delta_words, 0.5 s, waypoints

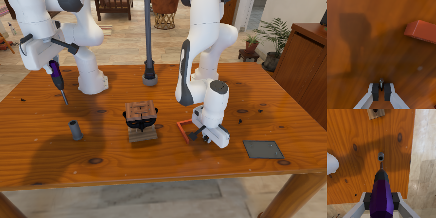R -383 311 613, 1 100 0, -3 0 -100, 32. L 208 657 602, 0 100 0, -54 0 84, 9. Camera 669, 1 63 78, 100 -1 0

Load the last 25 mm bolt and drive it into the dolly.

R up 1 tipaway 0 close 9 L right 0 close 9
